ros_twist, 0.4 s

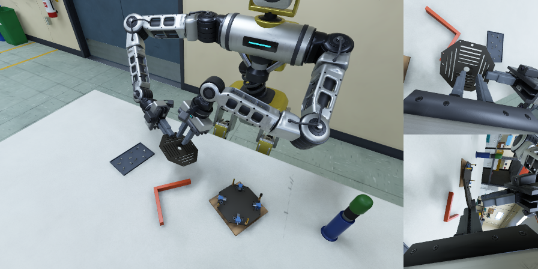R 393 -188 135, 41 87 -27, -20 38 90, 3. L 406 -125 161, 21 -36 -91, -40 -88 26, 24. Base. Camera 842 157 658, -66 -32 -68, -47 88 4

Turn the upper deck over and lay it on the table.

right_twist: {linear: {x: 0.000, y: 0.000, z: 0.000}, angular: {x: 0.00, y: 0.00, z: 0.00}}
right_gripper: {position: 0.000}
left_twist: {linear: {x: 0.011, y: -0.023, z: -0.054}, angular: {x: -0.03, y: -0.01, z: 0.00}}
left_gripper: {position: 0.024}
cmd_vel: {linear: {x: 0.000, y: 0.000}, angular: {z: 0.000}}
